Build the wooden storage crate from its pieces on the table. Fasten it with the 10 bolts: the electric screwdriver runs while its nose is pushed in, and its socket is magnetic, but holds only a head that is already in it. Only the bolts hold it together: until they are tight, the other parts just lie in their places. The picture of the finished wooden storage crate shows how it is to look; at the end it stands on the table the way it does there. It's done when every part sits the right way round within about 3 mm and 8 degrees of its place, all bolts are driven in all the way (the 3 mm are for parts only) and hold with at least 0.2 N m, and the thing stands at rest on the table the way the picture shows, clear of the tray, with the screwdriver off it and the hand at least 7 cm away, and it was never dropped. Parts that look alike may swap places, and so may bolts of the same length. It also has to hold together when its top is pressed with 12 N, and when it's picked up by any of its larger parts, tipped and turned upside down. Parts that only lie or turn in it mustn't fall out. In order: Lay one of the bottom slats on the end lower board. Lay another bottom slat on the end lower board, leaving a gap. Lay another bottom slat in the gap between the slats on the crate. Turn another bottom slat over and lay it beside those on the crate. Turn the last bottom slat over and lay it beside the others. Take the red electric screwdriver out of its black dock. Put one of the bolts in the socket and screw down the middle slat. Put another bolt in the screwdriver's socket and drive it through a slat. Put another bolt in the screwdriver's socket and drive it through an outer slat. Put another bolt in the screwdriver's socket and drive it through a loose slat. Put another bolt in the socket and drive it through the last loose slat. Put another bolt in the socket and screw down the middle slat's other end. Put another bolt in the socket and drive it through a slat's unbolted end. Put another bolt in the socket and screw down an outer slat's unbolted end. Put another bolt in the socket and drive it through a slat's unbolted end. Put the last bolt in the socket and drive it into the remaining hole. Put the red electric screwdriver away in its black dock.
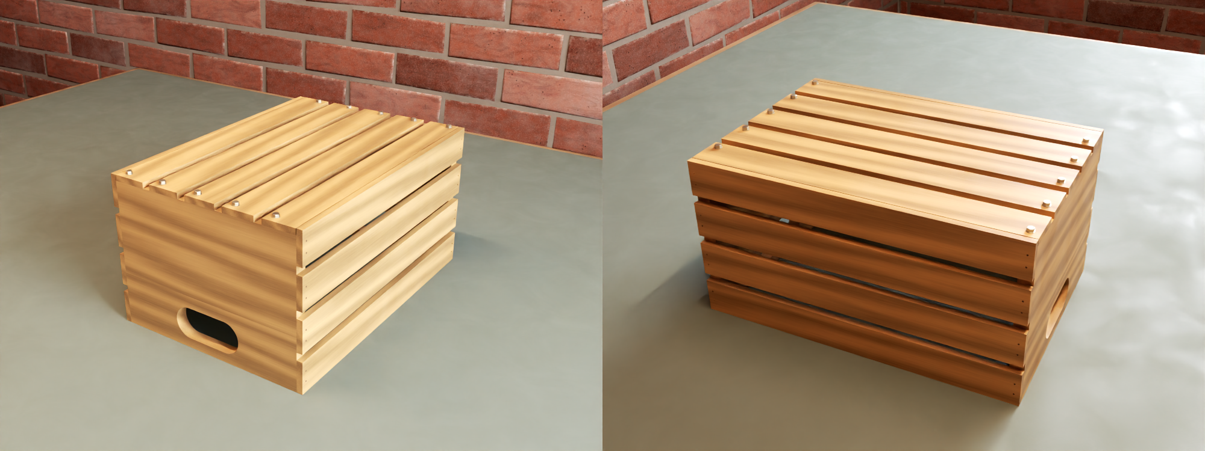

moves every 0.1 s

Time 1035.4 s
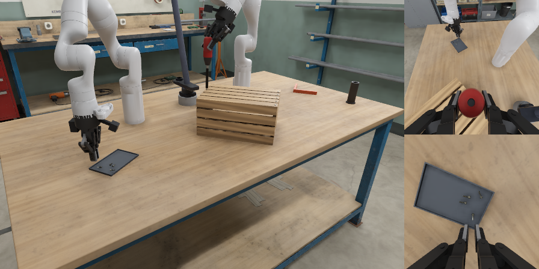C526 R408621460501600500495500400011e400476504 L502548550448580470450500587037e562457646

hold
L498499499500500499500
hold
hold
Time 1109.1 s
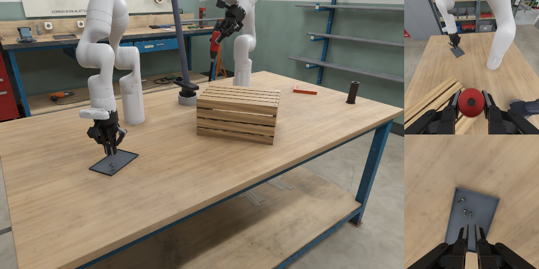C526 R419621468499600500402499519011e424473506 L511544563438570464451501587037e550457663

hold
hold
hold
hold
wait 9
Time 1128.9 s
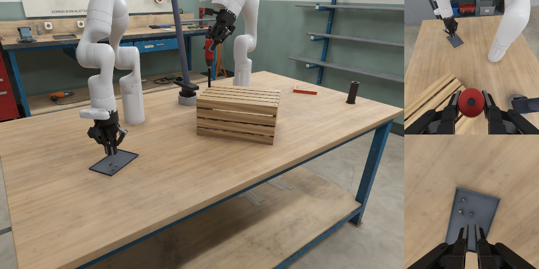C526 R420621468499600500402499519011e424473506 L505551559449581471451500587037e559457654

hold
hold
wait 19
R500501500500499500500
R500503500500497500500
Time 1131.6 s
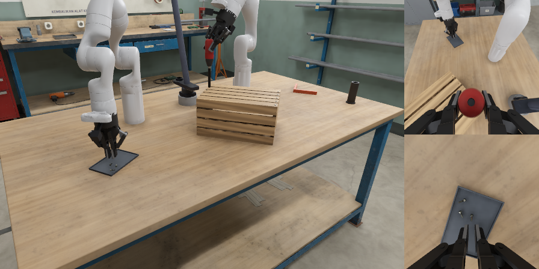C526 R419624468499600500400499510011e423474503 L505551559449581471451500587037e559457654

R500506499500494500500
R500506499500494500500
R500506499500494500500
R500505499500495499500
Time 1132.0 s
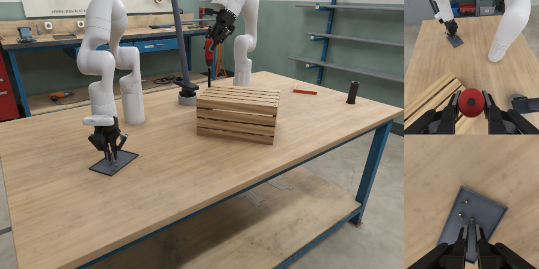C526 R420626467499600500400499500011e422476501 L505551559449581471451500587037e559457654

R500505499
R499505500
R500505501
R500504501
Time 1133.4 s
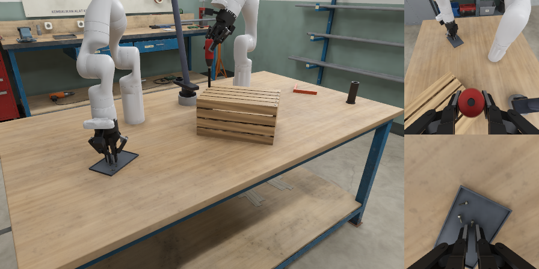C526 R419629467500600500400500500011e421477499 L505551559449581471451500587037e559457654

hold
hold
hold
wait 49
R500500500500500500489
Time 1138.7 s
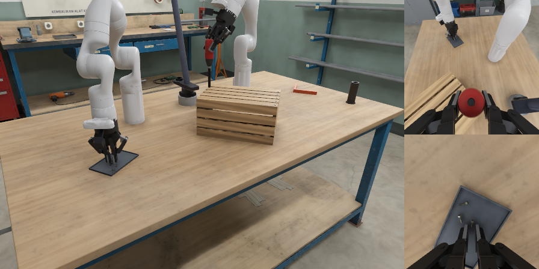C526 R419629467500600500400500500011e421477499 L505551559449581471451500587037e559457654

hold
hold
hold
hold
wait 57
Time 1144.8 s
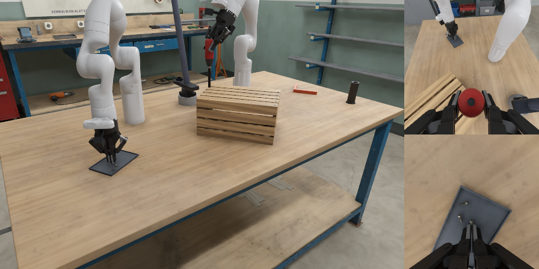C526 R419629467500600500400500500002e421477499 L505551559449581471451500587037e559457654

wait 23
L501504500
R501494500 L501497500
R501484500 L501486500
R504470497501496498500 L501478501
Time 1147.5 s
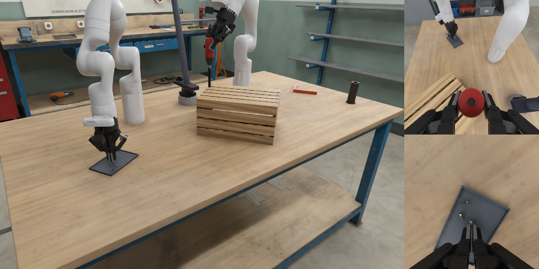C526 R420626467500600500400500500002e421475502 L505549559449581471451500587037e558457655

R508461496502492495500 L500471500
R513462493504487491500 L499476488
R517470491505482488500e471498506 L496483471500499500500
R521476489505480485500 L496493457
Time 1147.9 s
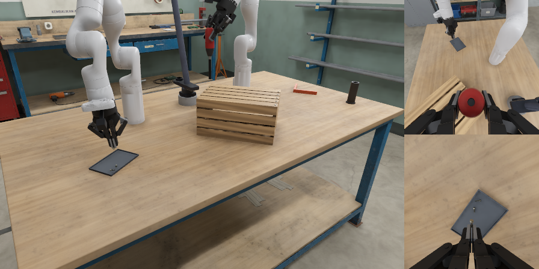C526 R425611464511599505402511481002e414470510 L505540554450582471451501587037e560457652

R525479488504478482500 L498499452500498500500
R529482488504477480500 L503504450
R533483487503476479500 L505505449499498501500
R537486488501476478500 L506508449499498501500
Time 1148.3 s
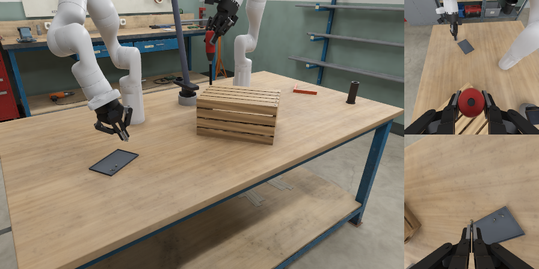C526 R437602459533593516420536452002e403475504 L505541533451582470449500586037e571461629

R541489490500475476500 L505509449499498500500
R544493493499476474500 L505511451499498500500
R546495497498477473500 L504511454499498500500
R546498503496478473500 L503511459499498500500
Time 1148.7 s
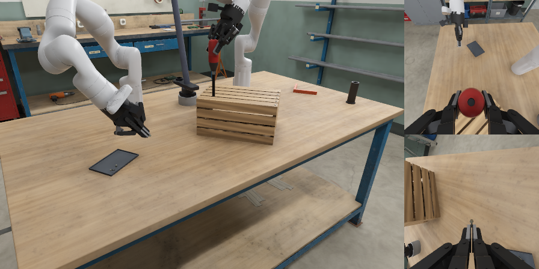C526 R455598456555578529458556429002e393488492 L507546512452582469447501585037e573469610

R545500508495479472500 L502510463499498500500
R542503512494481472500 L501509467e501517471
R538505516494483472500 L499509471500498500500
R536506519493485472500 L497509478
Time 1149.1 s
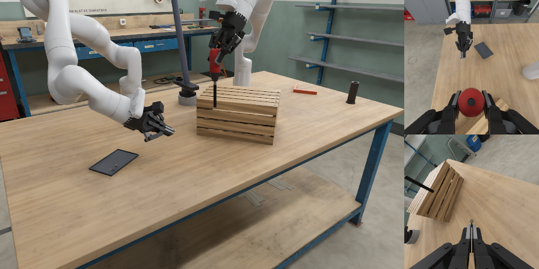C526 R470598460570559540498557418002e384506480 L507551499452582468445501583037e573476596

R533507522493487472500 L495509484
R531507525493489473500 L497508490
R529506527492490473500 L499507496499500501500
R525505528492492473500 L500504499
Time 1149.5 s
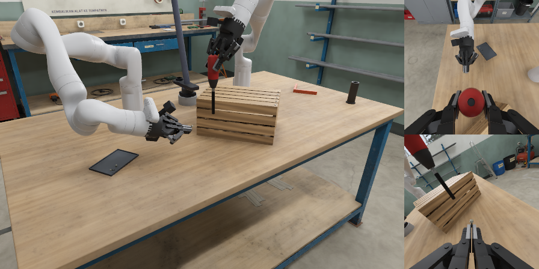C526 R486602471580531551538537416002e376529472 L506555493452582467444501583037e572479592

R523506529492493473500
R522507530492494474500
R521507530493496476500
R520507526495498481500
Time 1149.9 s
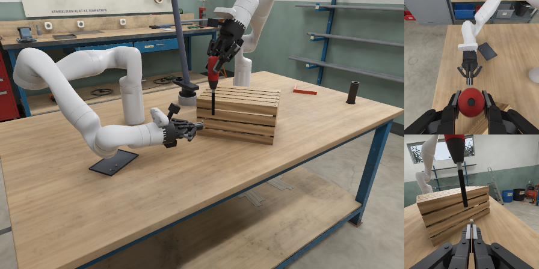C526 R494604481583509555554512417002e372555468 L506556493452581467444501583037e572479592

R519506521497499488500
R516504515498499495500
R511502511
R507501506
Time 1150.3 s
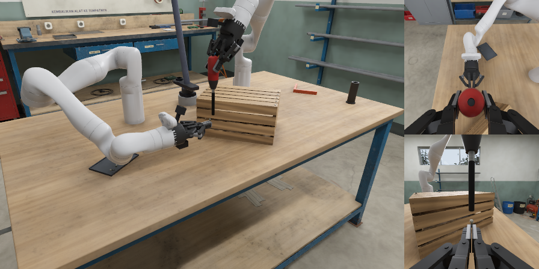C526 R502606490583499556556500417002e374566467 L506556493452581467444501583037e572479592

R506500505
R504500503
hold
R500500500
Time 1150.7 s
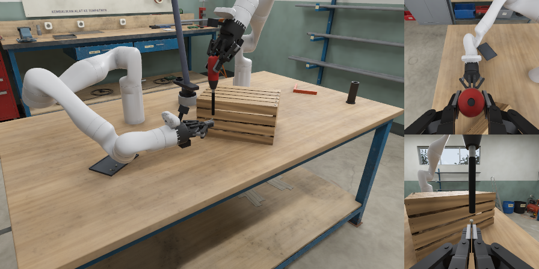C526 R504606491583499556556500417002e374566467 L506556493452581467444501583037e572479592

hold
R500500500
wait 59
R500500500500500500507 L500500500
L499504500
L498507500
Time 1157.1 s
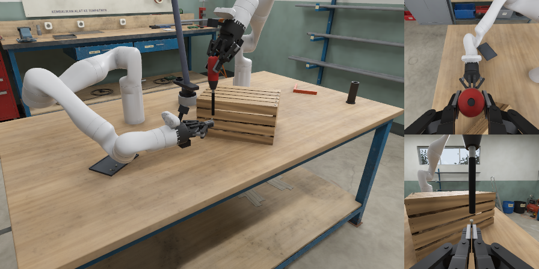C526 R504606491583499556556500417002e374566467 L506556493452581467444501583037e572480592

L499507500
L500503500
L501502500
L501503500
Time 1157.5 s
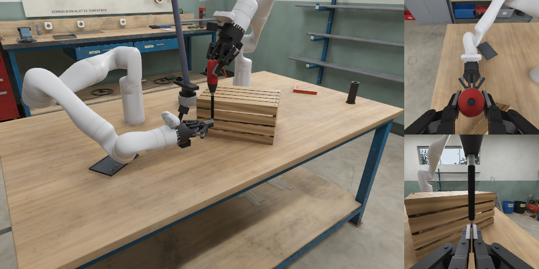C526 R504606491583499556556500417003e374566467 L505559492452581467444501583037e572480591

L501505500
L500506500
L501507500
L501506500
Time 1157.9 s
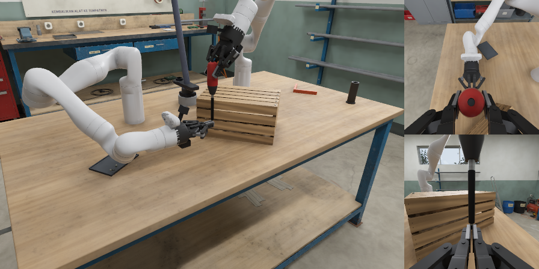C526 R504607491583500556556500417003e374566467 L505561492452581467444501583037e573480591

hold
hold
hold
R500498500500500499490
hold
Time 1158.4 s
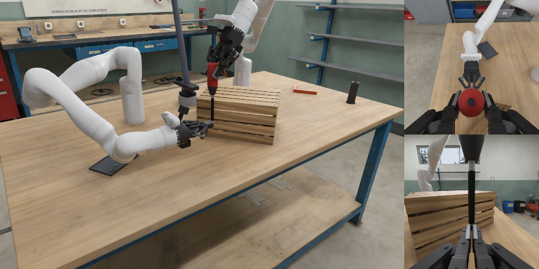C526 R504607491583500556556500417003e374566467 L505561492452581467444501583037e573481591

hold
hold
hold
hold
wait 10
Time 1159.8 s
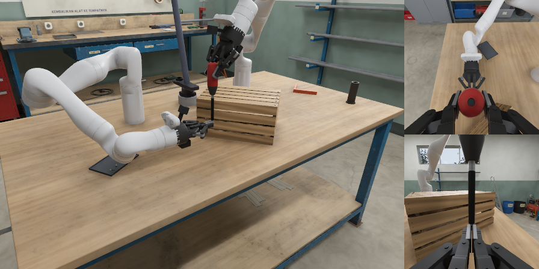C526 R504607491583499556556500417002e374566467 L505561492452581467444501583037e573481591

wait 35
L500503501
L501504502
L501506502
L501506501
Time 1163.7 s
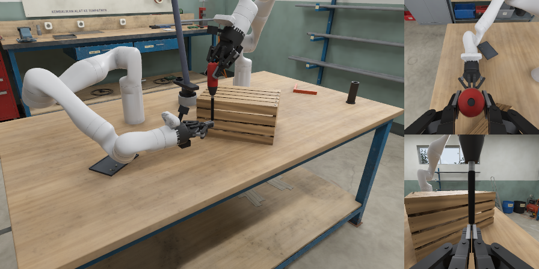C526 R504607491583500556556500417002e374566467 L505561493452581466444501583037e573480591

L501506501
L500506501
hold
L500505500
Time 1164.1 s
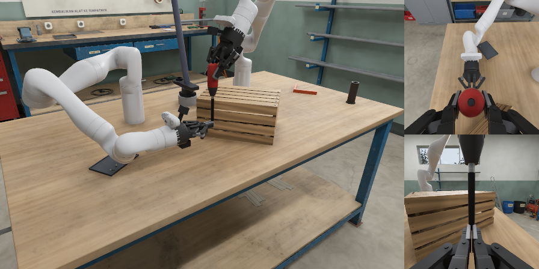C526 R504607491583499556556500417002e374566467 L505562493452581466444501583037e573480591

L499503500
L499501500
L499499500
hold
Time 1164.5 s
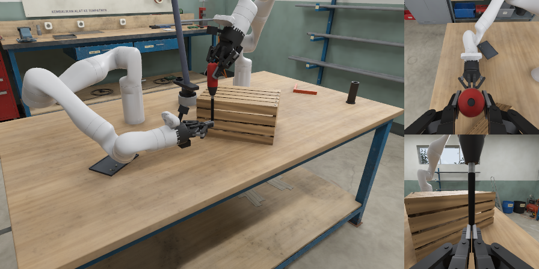C526 R504607491583500556556500417002e374566467 L505561493452581467444501583037e572480591

hold
hold
hold
hold
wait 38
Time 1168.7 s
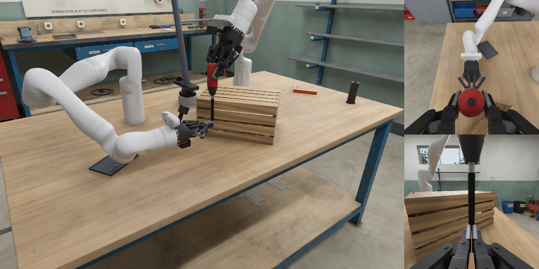C526 R504607491583499556556500417002e374566467 L505561493452581467444501583037e572480591

R500499500501500500514
R500499500501500500513
hold
hold
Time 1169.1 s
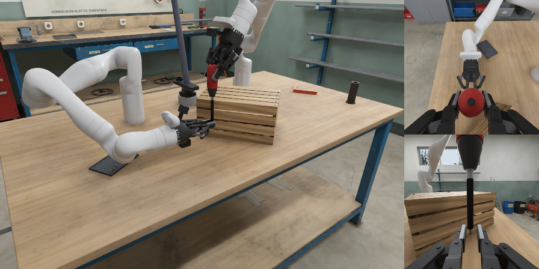C526 R504606491583499556556500417019e374566467 L505562493452581467444501583037e572481590

hold
hold
hold
hold
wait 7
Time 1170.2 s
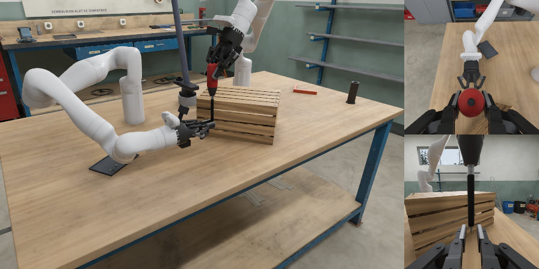C526 R504606491583499556556500417019e374566467 L505562493452581467444501583037e572480591

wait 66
R498500499 L500497500
R492500494 L500492500
R483499489500501503500 L500485502
R474496485502501511500 L502475508
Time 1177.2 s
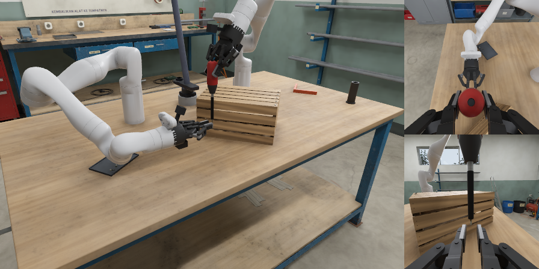C526 R500606489583500556556501417019e372564468 L505559493452581467444501583037e572480592

R470494485505502519500 L505469516499501501500
R468495486507504525500 L506467528499501502500
R468499489507505528500 L505471539499502503500e512479539
R467500489507507529500 L503476547498502503500
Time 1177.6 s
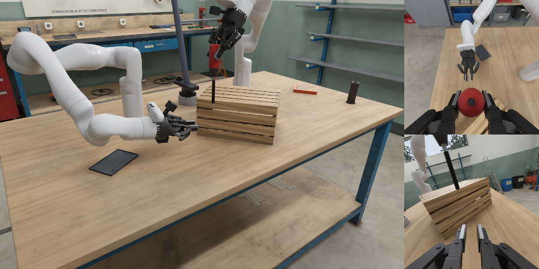C526 R487605483582523553546527416019e369537472 L507546504449579467445501584037e575472604

R467501489507509530492 L505481549498502502500
R467502489507510529500 L504486551499502502500
R467503489506512528500 L504488551500502503500
R465504490506513528500 L505491549499502503500
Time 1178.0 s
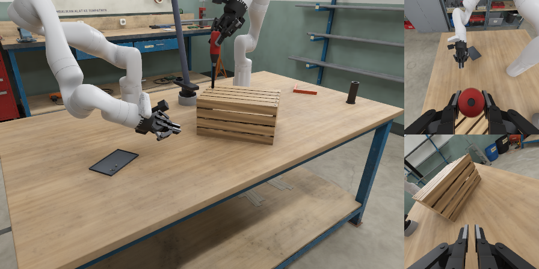C526 R473606479574551544516551415011e376509482 L509539525446576465447501585037e576463627

R464504489505515528500 L505494546499502502500e491488547
R464505489504516527500 L504496544499502502500
R464506490503517526500 L503498542500502502500
R465506490502518525500 L502499538500502502500
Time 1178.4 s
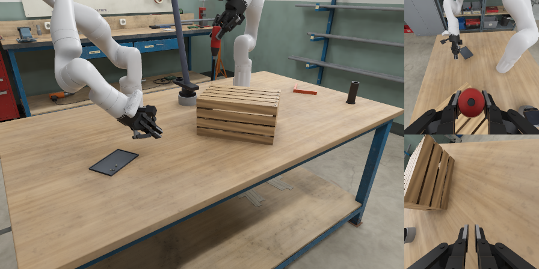C526 R459607475560572535480556420011e387489493 L511537542443574465449501586037e568458648

R466506491501518523500 L502500535500502502500
R467506491500519522500 L503501532499502502500
R469507492499519521500 L503503530
R472507491498519520500 L504504530499502502500
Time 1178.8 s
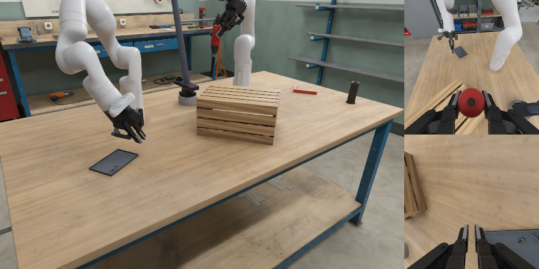C526 R443611471539590521438542434011e399478501 L512538558440572465451501587037e549457661

R474507492498519519500 L504505530
R476507492497518517500 L505506527500501502500
R477508493496517516500 L504507524500501502500
R479508494496517515500 L505508518
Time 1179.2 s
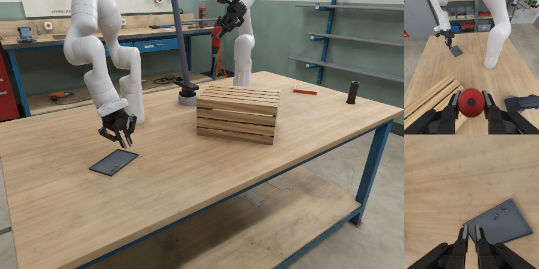C526 R432614468520598509414522454011e410473506 L513541570438570465452501588037e535460667

R481509495495516515500 L505507511
R483512495495515513500 L504505505
R486513496496512511500 L502503502
R490512497497508507500
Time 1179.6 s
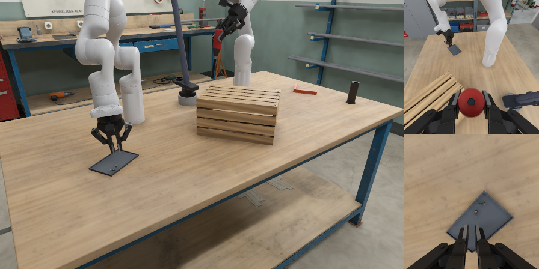C526 R425618465503600501403503475011e421472506 L515544573438570465452501588037e534460668

R495510499498503504500
R498507500
hold
hold
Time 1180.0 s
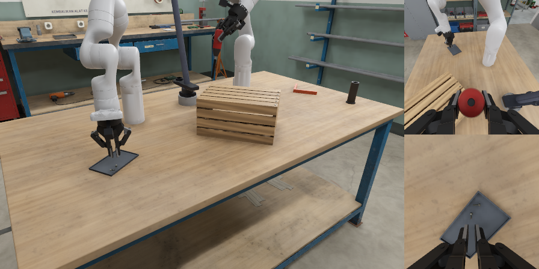C526 R423621465500600499403499477011e423473505 L515544573438570465452501588037e534460668

hold
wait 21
L500500500
L500504501
L500507502
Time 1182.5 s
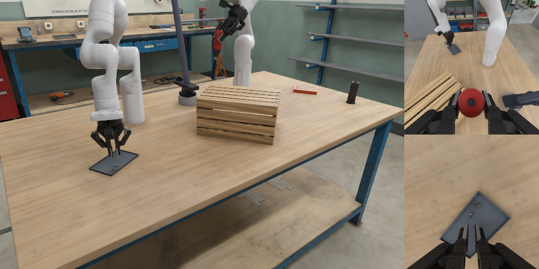C526 R423621465499600499403499477011e423473505 L515545573437570466452501588037e534460668

L501508501
L501506500
L500504500
L500503500
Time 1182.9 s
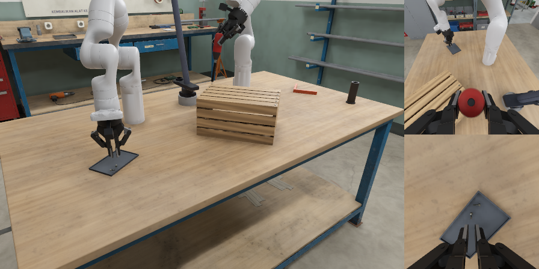C526 R423621465499600499403499477011e423473505 L515547574437570465452501588037e536459667

L501502500
L500502500
L496501498501500497500
L491498495503500495500
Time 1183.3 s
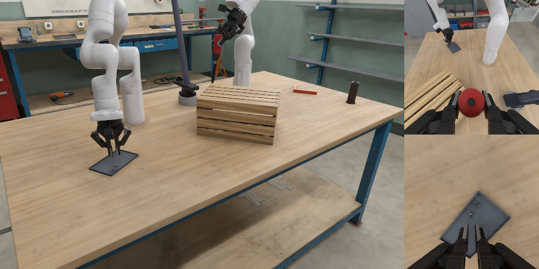C526 R423621465499600499403499477011e423473505 L514548573439572466453501588037e536459667

L489498494504500493500
L490499494504500493500
L491499494504500494500
L492499494503500494500
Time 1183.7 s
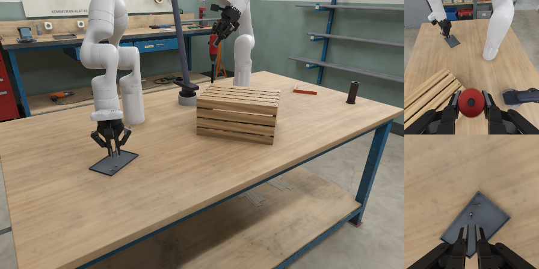C526 R423621465499600499403499477011e423473505 L510548571446579471453500588037e537459667

L495499497
L498498499
hold
hold
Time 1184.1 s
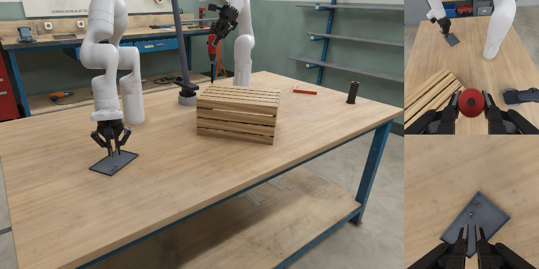C526 R423621465500600499403499477011e423473505 L508548570448581472453501588037e538459667

hold
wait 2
L501502500
L500506500
L500506500
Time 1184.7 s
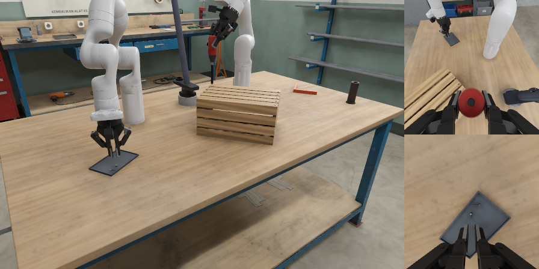C526 R423621465499600499403499477011e423473505 L508549570448581472453501588037e539459666

hold
hold
hold
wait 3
L500503500
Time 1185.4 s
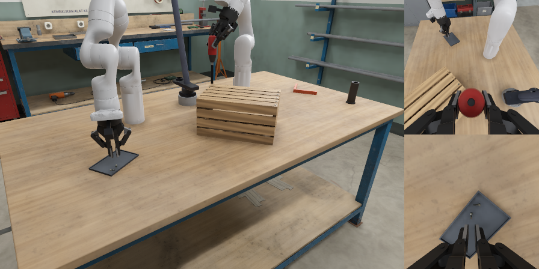C526 R423621465500600499403499477011e423473505 L508549570448581472453501588037e539459666

L500504500
L501504500
L501504501
L500504501
